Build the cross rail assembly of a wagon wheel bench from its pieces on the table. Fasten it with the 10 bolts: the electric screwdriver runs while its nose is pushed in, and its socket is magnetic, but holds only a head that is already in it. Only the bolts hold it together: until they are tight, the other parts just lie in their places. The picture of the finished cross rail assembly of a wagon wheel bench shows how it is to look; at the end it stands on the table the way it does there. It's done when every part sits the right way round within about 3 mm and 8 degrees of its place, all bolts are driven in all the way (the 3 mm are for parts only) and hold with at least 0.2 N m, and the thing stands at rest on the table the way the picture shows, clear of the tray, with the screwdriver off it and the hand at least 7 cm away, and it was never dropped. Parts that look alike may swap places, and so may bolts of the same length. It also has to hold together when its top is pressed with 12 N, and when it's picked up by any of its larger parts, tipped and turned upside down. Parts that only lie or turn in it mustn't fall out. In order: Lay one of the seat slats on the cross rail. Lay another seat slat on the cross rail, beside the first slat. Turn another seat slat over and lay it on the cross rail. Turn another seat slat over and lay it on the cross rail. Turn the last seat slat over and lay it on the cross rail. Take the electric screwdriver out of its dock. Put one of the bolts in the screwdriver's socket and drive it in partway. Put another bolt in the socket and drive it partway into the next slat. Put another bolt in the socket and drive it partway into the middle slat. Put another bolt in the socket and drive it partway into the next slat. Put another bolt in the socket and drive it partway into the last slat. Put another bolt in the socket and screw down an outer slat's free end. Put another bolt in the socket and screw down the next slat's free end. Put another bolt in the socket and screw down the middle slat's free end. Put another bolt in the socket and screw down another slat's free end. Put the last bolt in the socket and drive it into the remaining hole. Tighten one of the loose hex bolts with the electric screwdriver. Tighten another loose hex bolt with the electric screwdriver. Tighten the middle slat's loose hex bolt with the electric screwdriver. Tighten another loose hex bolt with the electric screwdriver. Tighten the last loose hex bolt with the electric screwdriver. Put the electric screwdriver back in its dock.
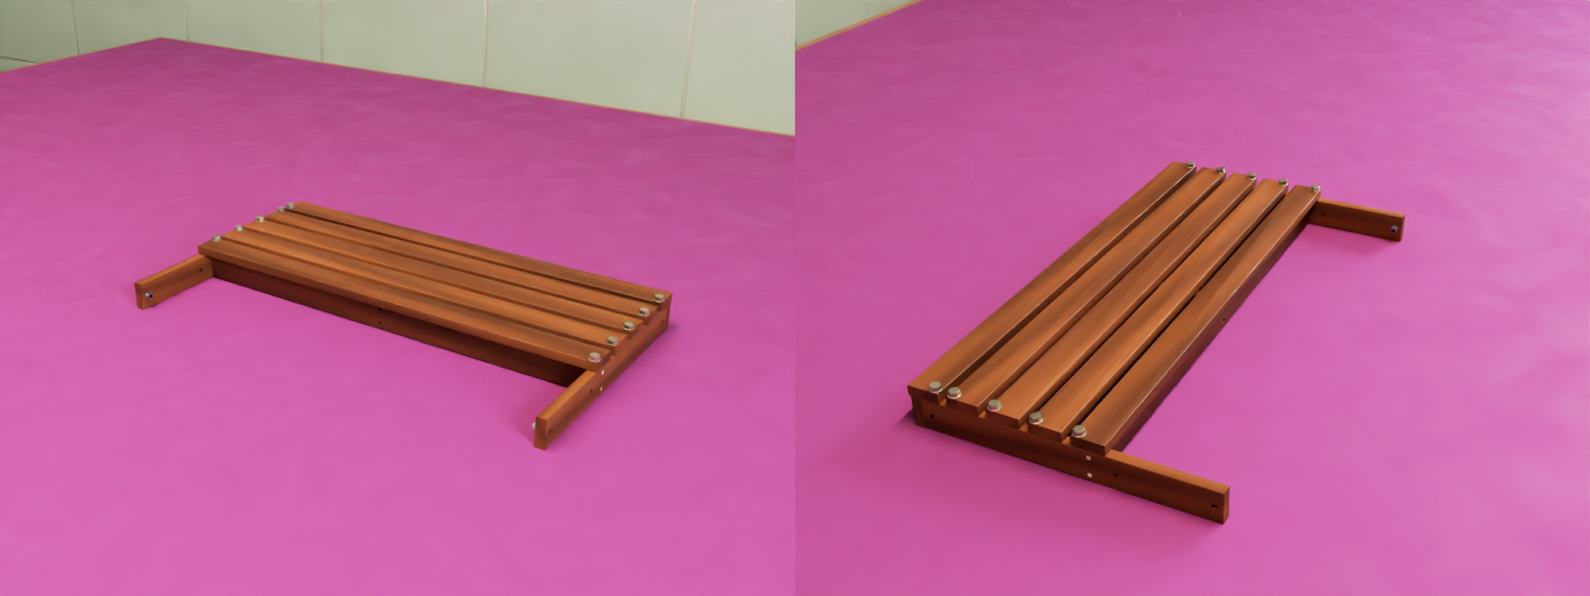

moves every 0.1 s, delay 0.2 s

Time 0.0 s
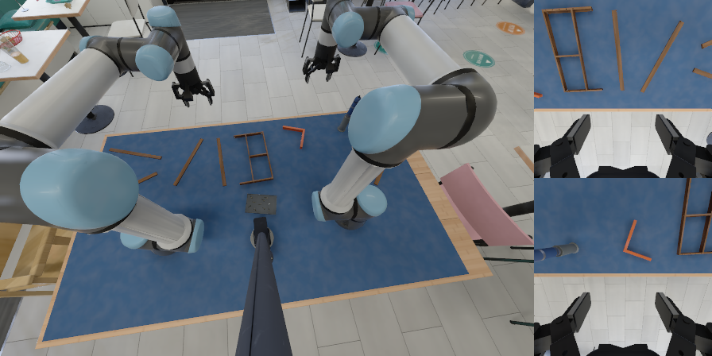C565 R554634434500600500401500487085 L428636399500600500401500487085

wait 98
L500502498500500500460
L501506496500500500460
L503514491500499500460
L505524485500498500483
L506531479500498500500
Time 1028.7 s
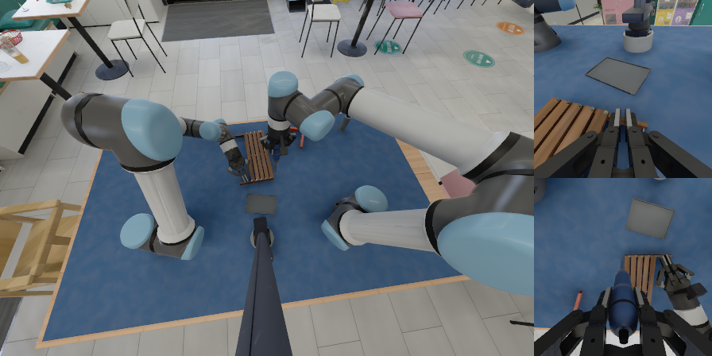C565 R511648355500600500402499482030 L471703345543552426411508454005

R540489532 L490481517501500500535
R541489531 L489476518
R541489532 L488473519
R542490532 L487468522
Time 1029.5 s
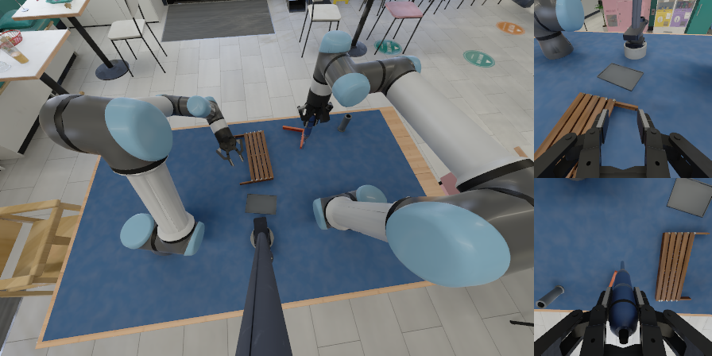C565 R547640383499600500402499482030 L461681362543553427412509454040

R540490532 L493479513
R540490532 L496487509
R541489532 L497492506
R541490532
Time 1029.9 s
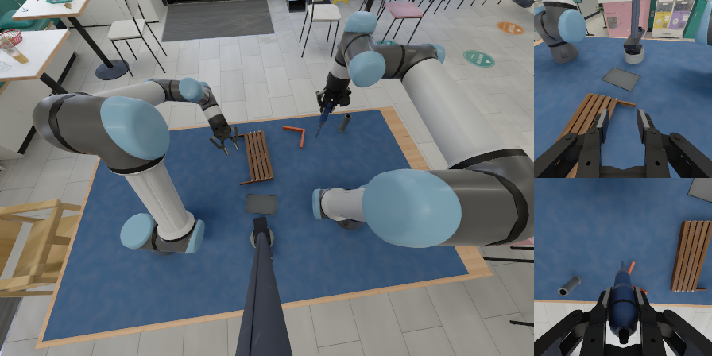C565 R564635397499600500402499482030 L458671368543553427411509454040

R540491532
R540491532
R541490533
R541489532
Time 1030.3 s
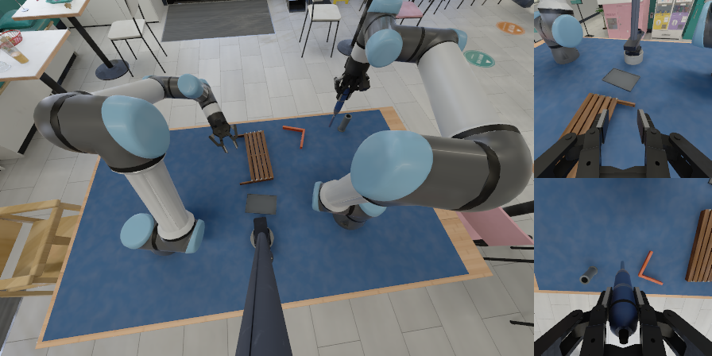C565 R582631411499600500402499482030 L457671369543553427411509455040

R540490531
R538491530
R535495528
R529506522
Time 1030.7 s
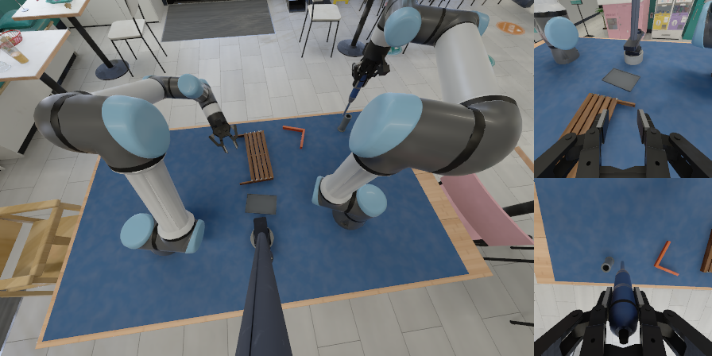C565 R600627425499600500402499482030 L457671369543553427411509455040

R522518516
R512528510
R505534504
R501536501
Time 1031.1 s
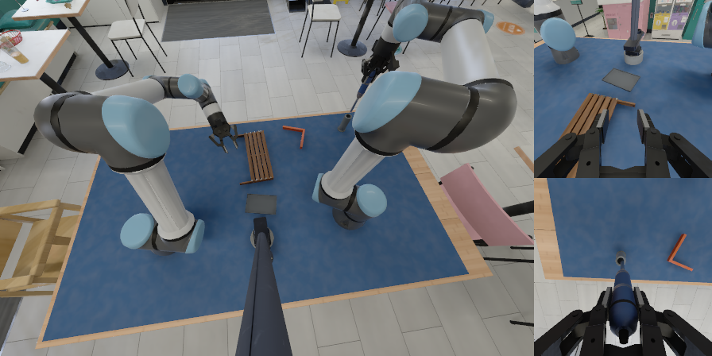C565 R610634432499600499402499482030 L457671369543553427411509455040

R499537500
R498537499
R499536499
R499533499
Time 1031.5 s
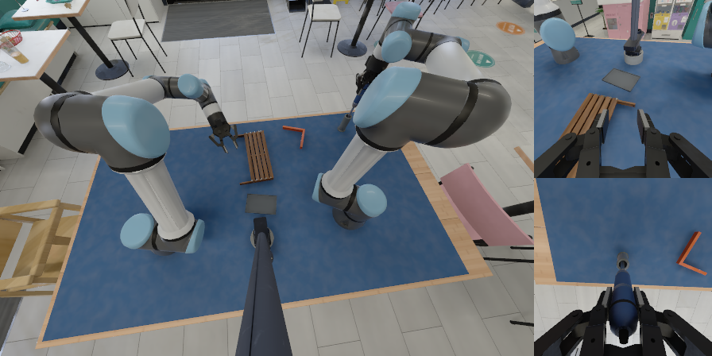C565 R610650433500600500402500482030 L457671369543553427411509455040

R499528499
R499519499
R500511500
R500505500
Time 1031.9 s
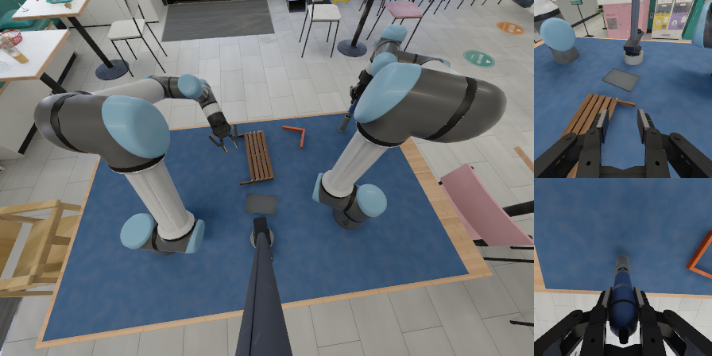C565 R610663432500600500402500482030 L457671369543553427411509455040

R499504500
R499503500
R500503500
hold
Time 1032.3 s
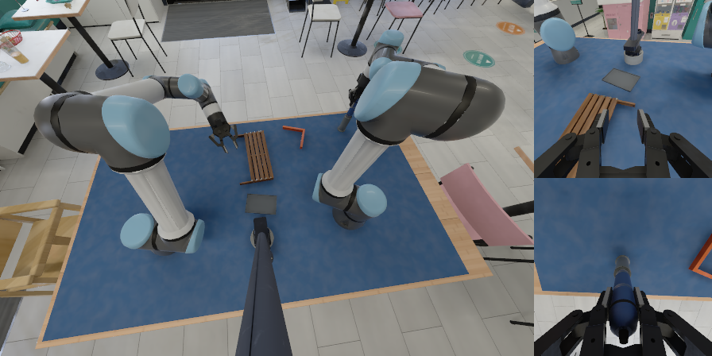C565 R610665432500600500402500482030 L457671369543553427411509455040

hold
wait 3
R499503500500500500530
hold
hold
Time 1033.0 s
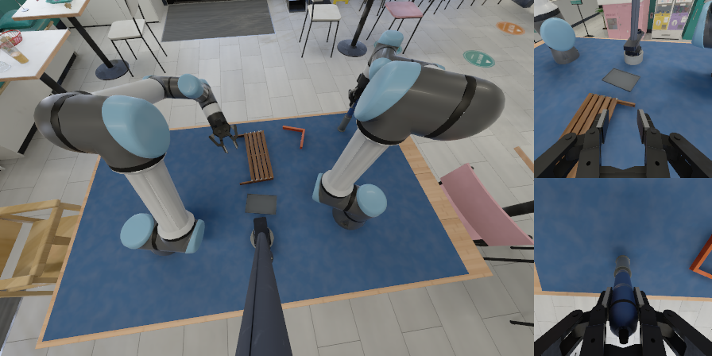C565 R610665433500600500402500482038 L457671369543553427411509455040

hold
R500499500
R500493500
R500486500
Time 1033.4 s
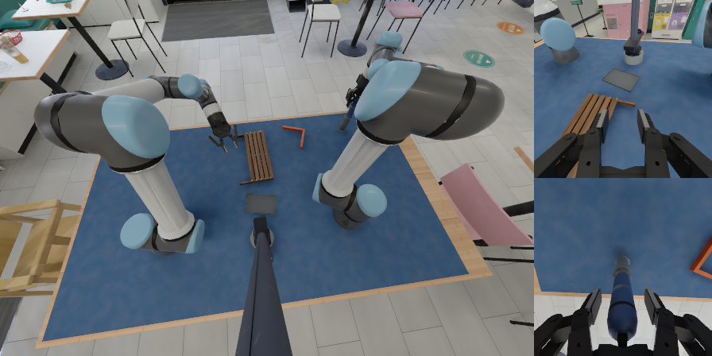C565 R610665433500600500402500482060 L457671369543553427411509455040

R500474500
R500464500
R500460500
R500465500
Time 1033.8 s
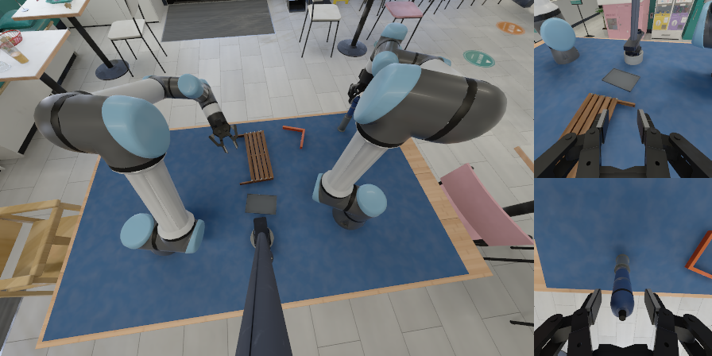C565 R610655432500600500402500482060 L457671369543553427411509455040

R501476500
R501485501
R500493501
hold
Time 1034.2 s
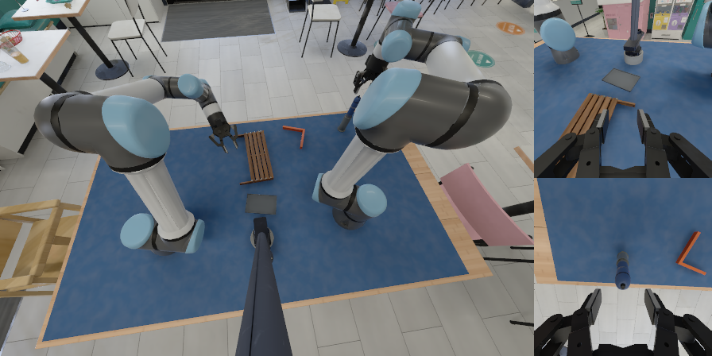C565 R610643433500600500402500482060 L457671369543553427411509455040

hold
hold
hold
hold
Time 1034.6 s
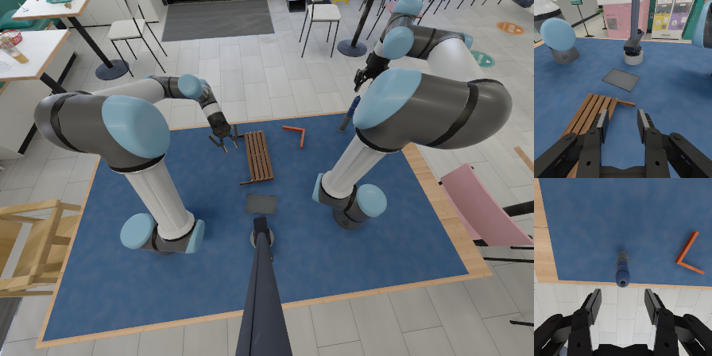C565 R610643433500600500402500482060 L457671369543553427411509455040

hold
hold
hold
hold
